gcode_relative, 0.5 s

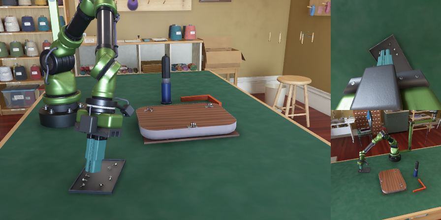R 134 -461 45, -19 -27 -95, -81 58 0, 2. Camera 200 -1078 375, 15 94 -32, 99 -16 -1

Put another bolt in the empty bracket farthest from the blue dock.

G91 G1 X41.9 Y55.9 Z37.0 A0.1 B0.0 C-35.6 S3.2
